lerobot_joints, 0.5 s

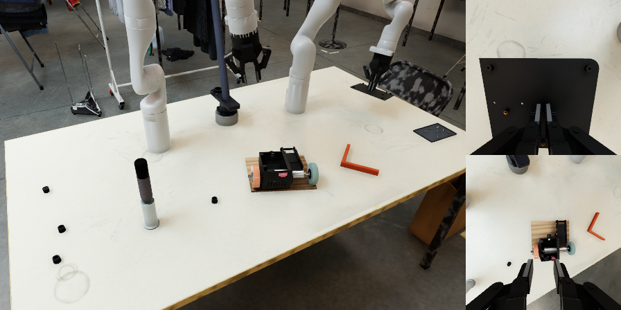R joints 5 7 -21 90 -12 81 130, 363 -112 373, -6 24 -97, 43 88 19, 30. L joints -67 23 -2 116 -9 52 138, 231 599 139, 5 -21 -98, -92 -39 4, 5. Camera 1190 -627 787, -71 39 -59, 48 88 1
{"right_j1.pos": 5.2, "right_j2.pos": 6.6, "right_j3.pos": -21.5, "right_j4.pos": 89.8, "right_j5.pos": -11.6, "right_j6.pos": 81.5, "right_j7.pos": 130.1, "right_grip.pos": 35, "left_j1.pos": -67.1, "left_j2.pos": 22.6, "left_j3.pos": -2.4, "left_j4.pos": 115.7, "left_j5.pos": -9.2, "left_j6.pos": 52.0, "left_j7.pos": 137.8, "left_grip.pos": 6}

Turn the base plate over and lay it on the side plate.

{"right_j1.pos": 0.3, "right_j2.pos": 12.2, "right_j3.pos": -17.5, "right_j4.pos": 98.2, "right_j5.pos": -31.6, "right_j6.pos": 71.7, "right_j7.pos": 114.6, "right_grip.pos": 35, "left_j1.pos": -66.9, "left_j2.pos": 20.8, "left_j3.pos": -3.1, "left_j4.pos": 112.2, "left_j5.pos": -19.7, "left_j6.pos": 71.5, "left_j7.pos": 125.8, "left_grip.pos": 0}
